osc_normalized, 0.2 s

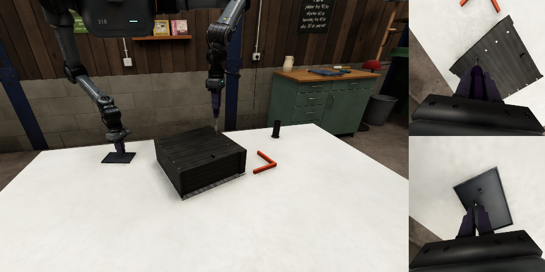R 218 -106 30, 0 0 -100, 84 -54 0, 12. L 391 367 287, 0 0 -100, 78 -62 0, 27. Base. Camera 1208 74 581, -85 24 -46, 28 96 -2

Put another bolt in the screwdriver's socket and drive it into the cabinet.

[0.000, 0.000, 0.000, 0.000, 0.000, 0.000, 0.73, 0.003, 0.000, 0.059, 0.000, 0.000, 0.000, 1.00, 0.000, 0.000, 0.000]
